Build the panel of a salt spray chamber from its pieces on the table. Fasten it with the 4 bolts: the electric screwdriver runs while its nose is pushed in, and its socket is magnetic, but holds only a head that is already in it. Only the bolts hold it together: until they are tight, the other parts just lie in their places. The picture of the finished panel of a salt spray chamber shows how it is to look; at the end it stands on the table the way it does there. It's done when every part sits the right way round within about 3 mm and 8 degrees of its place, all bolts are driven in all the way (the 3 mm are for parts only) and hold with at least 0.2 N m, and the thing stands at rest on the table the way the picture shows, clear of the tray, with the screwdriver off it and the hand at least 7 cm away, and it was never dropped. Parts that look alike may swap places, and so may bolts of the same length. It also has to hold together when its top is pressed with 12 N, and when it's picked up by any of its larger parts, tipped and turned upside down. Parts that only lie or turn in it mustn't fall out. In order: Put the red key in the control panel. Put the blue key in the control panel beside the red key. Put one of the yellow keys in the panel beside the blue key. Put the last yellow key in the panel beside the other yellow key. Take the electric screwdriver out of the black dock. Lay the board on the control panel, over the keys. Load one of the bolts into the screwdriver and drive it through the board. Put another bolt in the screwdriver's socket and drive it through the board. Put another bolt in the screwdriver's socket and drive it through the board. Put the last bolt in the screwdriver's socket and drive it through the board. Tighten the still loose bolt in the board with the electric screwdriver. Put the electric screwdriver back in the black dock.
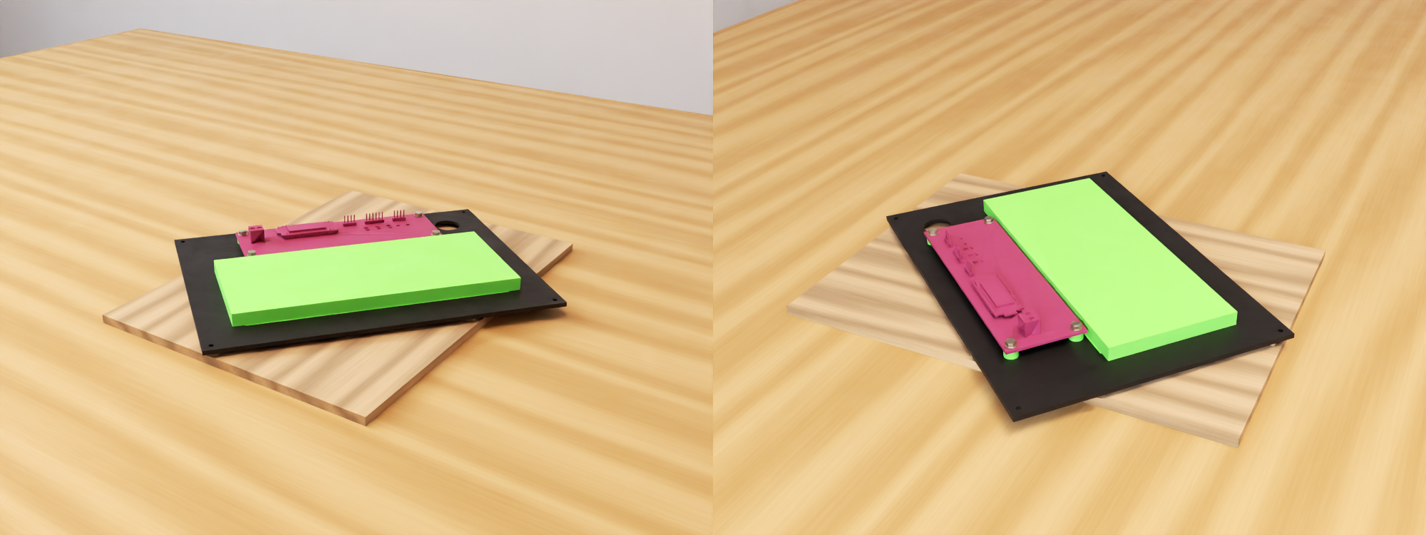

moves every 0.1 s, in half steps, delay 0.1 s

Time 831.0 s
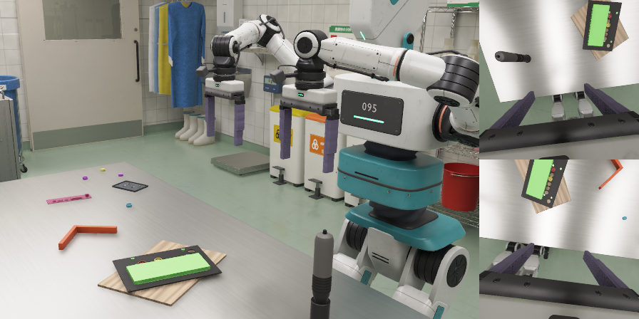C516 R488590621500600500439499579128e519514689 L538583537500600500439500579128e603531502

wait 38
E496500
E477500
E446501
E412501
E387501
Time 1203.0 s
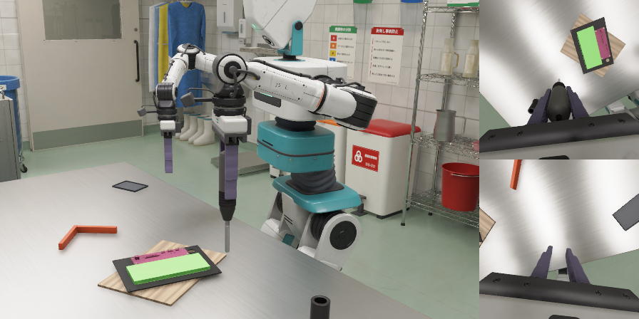C516 R439631680501600494475507597035e451540756 L494594515500600500476500597038e563550536

R495496580510482502500
R496496559
R498498538
R499500519
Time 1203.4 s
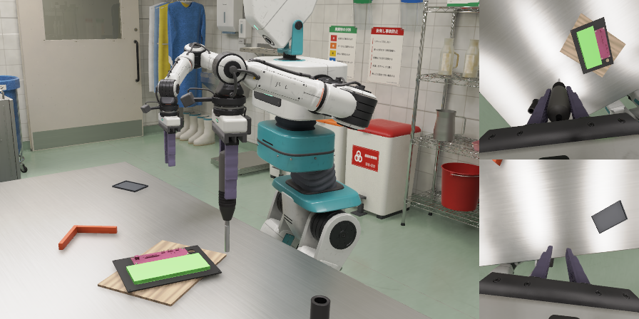C516 R438630695500600499463501593035e456541766 L494594515500600500476500597038e563550536

hold
hold
hold
hold
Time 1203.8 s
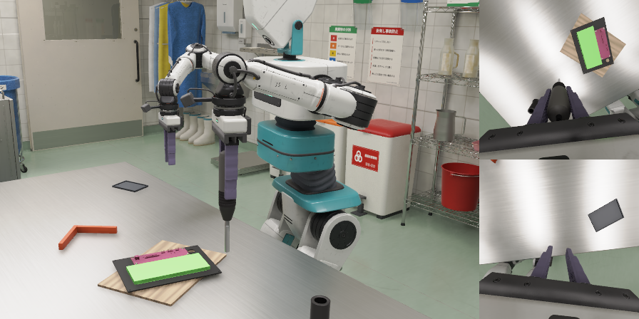C516 R438630697500600500463500593035e456541766 L494594515500600500476500597038e563550536

L503496499 B500500503
R499500491500498500500 L512496496500498500500 B500500514
R495500474500492500500 L535496488500494500500 B500500531
R495498456500488500500 L561498478500490500500 B500500547
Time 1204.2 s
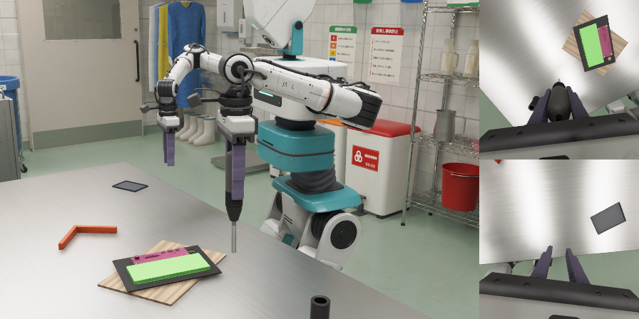C516 R436630689500600500456500590035e451540759 L505594511500600500469500595038e572551536

R497498448502488501500 L574498479502488501500 B500500557
R500498455500490500500 L563498487502488501500 B500500561
R502500473499494502500 L539496497 B500500559
R499500494 L511496502 B500500551
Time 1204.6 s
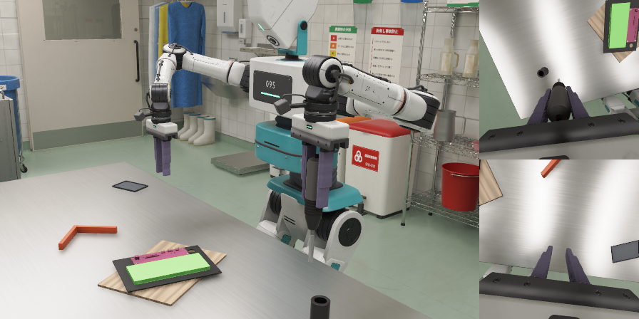C516 R437630658500600501435499576035e435539729 L549594504499600501446499584038e607552545

R497500515498502499500 L479496502498504499500 B500500538
R493500535498508499500 L449496501498508499500 B500500520
R491502549500512500500e508500550 L428496504500512497500
R492502550500512500500 L425496503500512500500
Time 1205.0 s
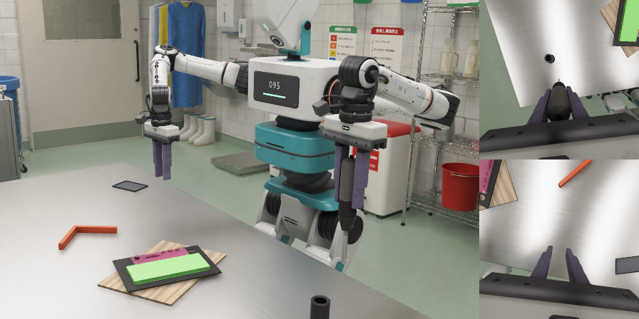C516 R437630656500600500433500575035e432540727 L552594504500600501444499583038e609551546

R494500536500510500500 L446496502500508500500
R498498519 L476496501
L494498501499502502500
L500498500
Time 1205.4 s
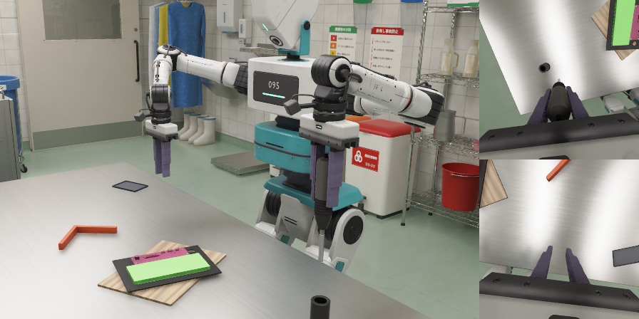C516 R436630661500600500437500578035e433541733 L544594504500600501448500585038e604551544

hold
R500502503 L497496500
hold
hold
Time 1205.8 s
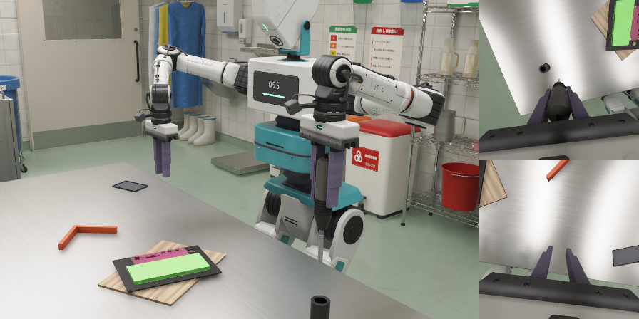C516 R436630661500600500437500577035e433541733 L544594504500600500448499585038e603551544

L501496498
L500496490
L496496479
L493496458
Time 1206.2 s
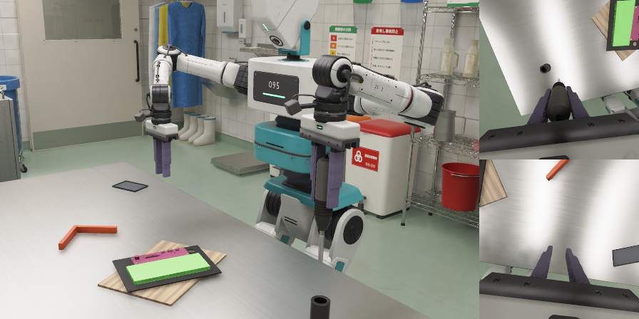C516 R437630661500600500437500577035e433541733 L544594501500600501448499585038e602551544

L491496438
L492496431
L492496434
L495494449
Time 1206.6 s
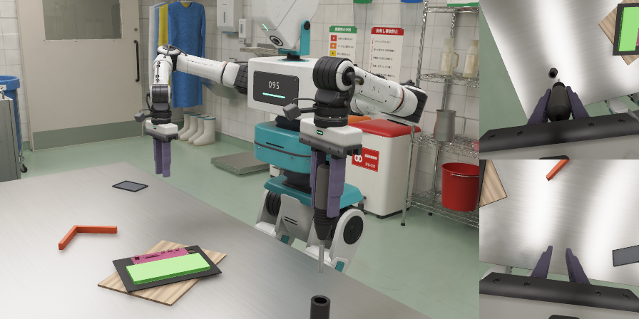C516 R436630661500600500437499578035e433541733 L542594487499600502448498585038e589548542

L498494467
L500496484
hold
hold
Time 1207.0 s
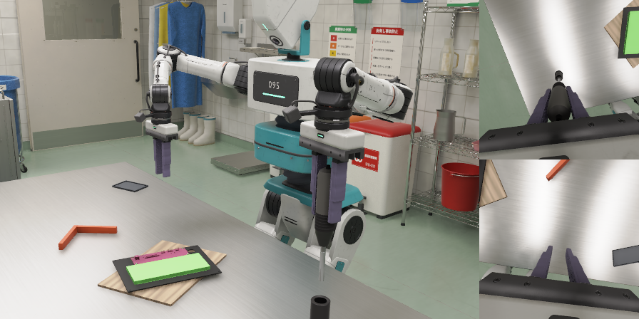C516 R437630661500600500437499577035e433541733 L542594483500600500448500585038e584547542

hold
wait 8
L502502501
L502512501
L502526501
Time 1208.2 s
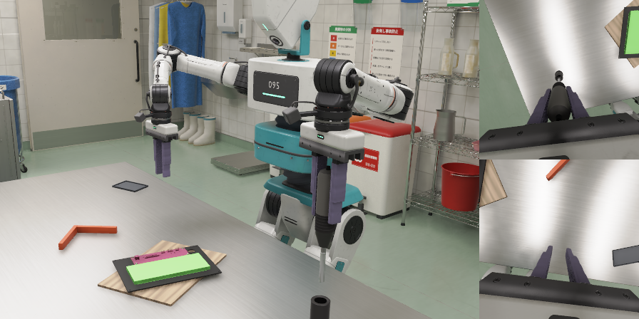C516 R436630661500600500437500577035e433541733 L542596483500600500448500585038e585548542

L502538504
L500548503
L502554501
L500558500
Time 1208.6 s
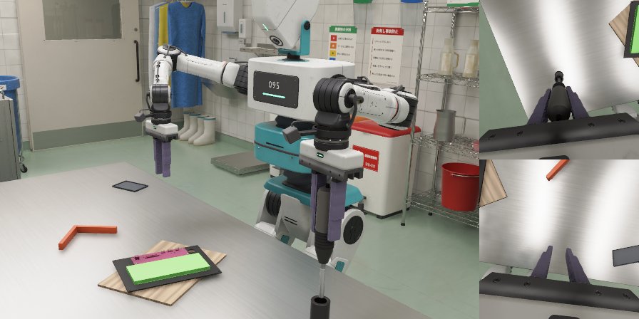C516 R437630661500600500437500577035e433541733 L543607483500600500448500585038e588553542

L501558498
L503552500e507514501
L503542500
R500500500 L500528500
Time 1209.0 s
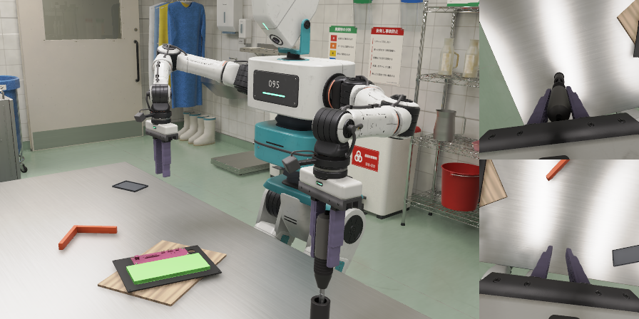C516 R437630661500600500437500578035e433540732 L543619483500600500448500585038e590557542

L499516502
L497504500
L499498502
hold
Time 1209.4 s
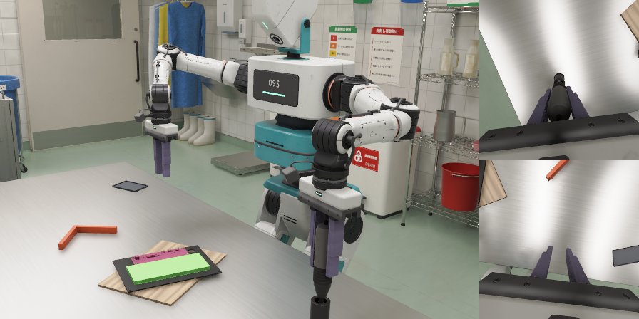C516 R436630661500600500437499578035e433540732 L543622483500600500448499585038e590558542

hold
hold
L500500500
L500506500
L500510500
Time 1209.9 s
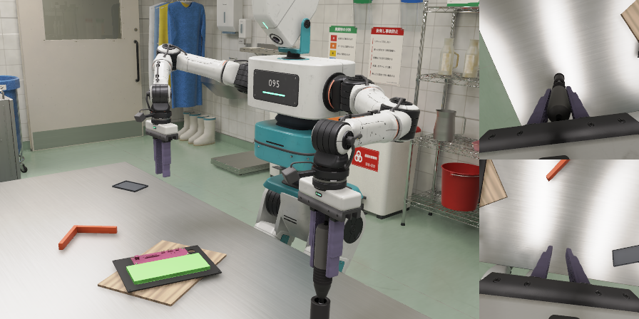C516 R436630661500600500437500577035e433540732 L543623483500600500448499585038e590559542

L500508503
L499506502
L500506500
L500506500
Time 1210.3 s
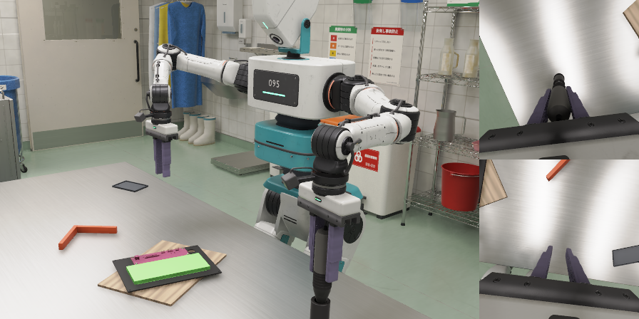C516 R436630661500600500437500577035e433540732 L543625483500600500448499585038e590560542

L500506500
L502504501
L502504501
L502502501501500498500
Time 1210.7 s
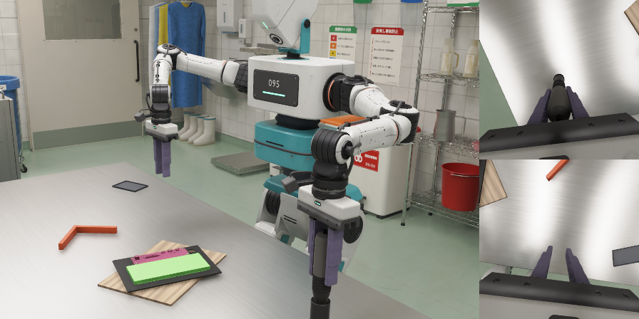C516 R436630661500600500437500578035e433540732 L542627483499600500448499585038e590560542

hold
hold
hold
Le493532502
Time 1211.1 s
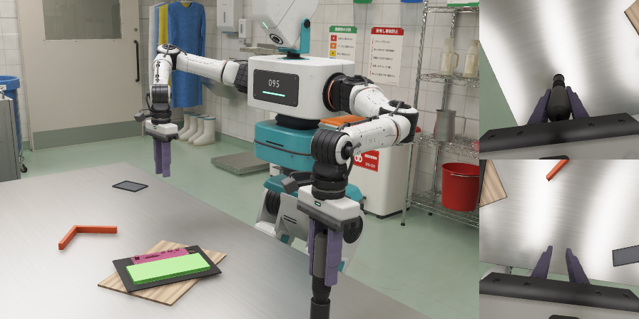C516 R436630661500600500437500578035e433540732 L542627483500600501448499585038e590560542

L502504501501500498524
hold
hold
hold
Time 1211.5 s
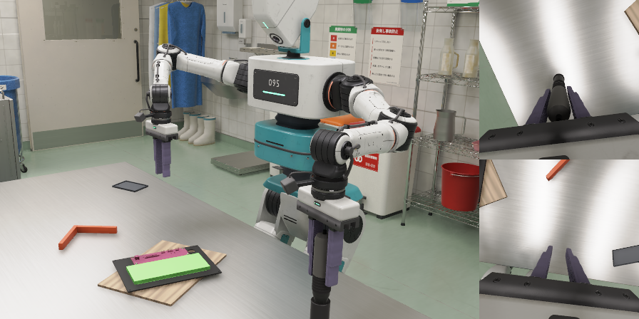C516 R436630661500600500437500578035e433540732 L543627483500600501448499585062e589564542

hold
hold
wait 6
L501494498
L501486498
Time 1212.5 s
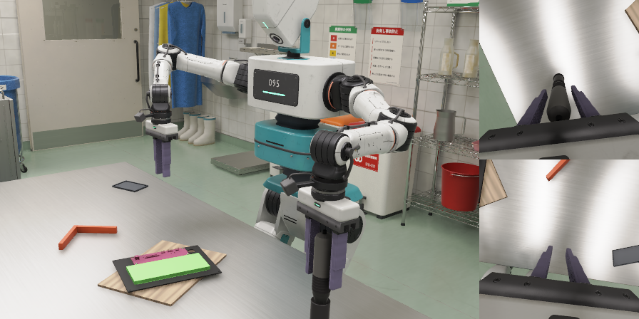C516 R436630661500600500437500577035e433540732 L543627483500600501448499585062e588564542

L500470500
L502452501
L502436501
L500422500
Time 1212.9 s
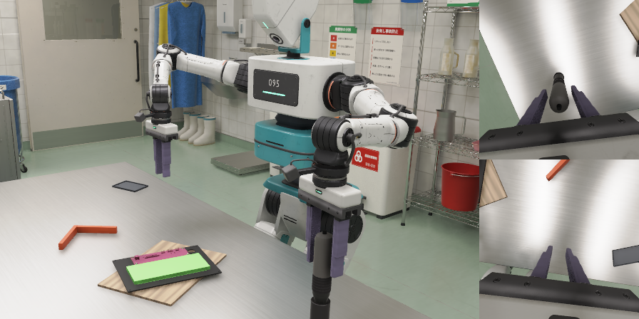C516 R436630661500600500437500578035e433540732 L543617483500600501448499585062e588561542

L497414500
L497412500
L500420500
L500432500
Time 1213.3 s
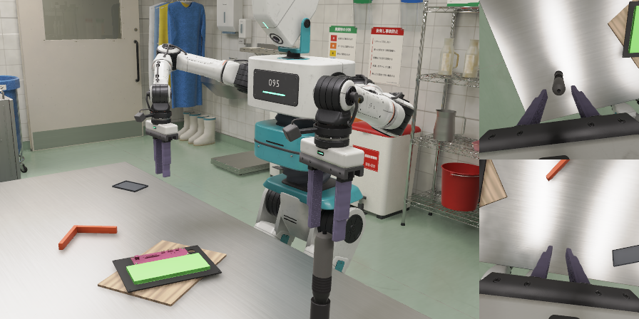C516 R436630661500600500437500578035e433540732 L543598483500600501448499586062e584553542

L500448500
L500466500
L500484500
hold
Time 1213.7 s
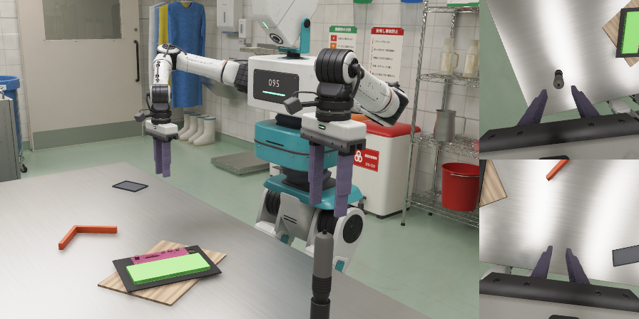C516 R436630661500600500437500577035e433540732 L543589483500600501448499585062e581549542

hold
L500500500
hold
hold
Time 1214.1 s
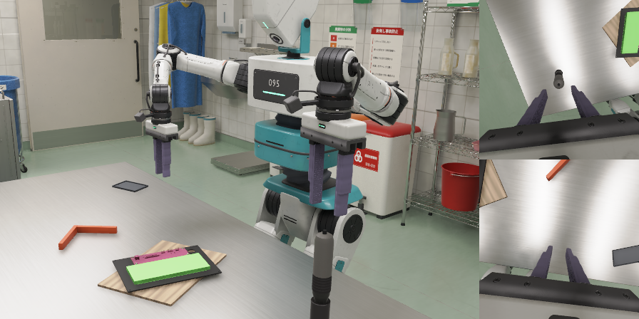C516 R436630661500600500437500577035e433540732 L543589483500600501448499585062e581549542

hold
hold
hold
hold
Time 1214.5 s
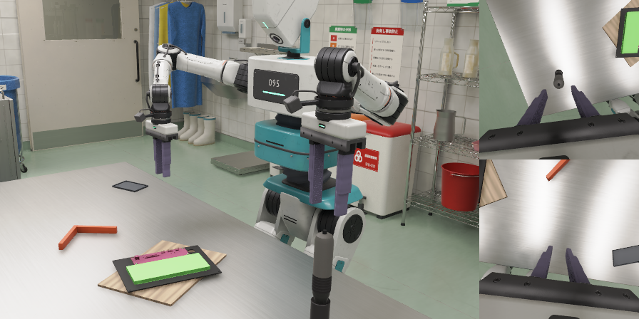C516 R436630661500600500437500577035e433540732 L543589483500600501448499585062e581549542

done
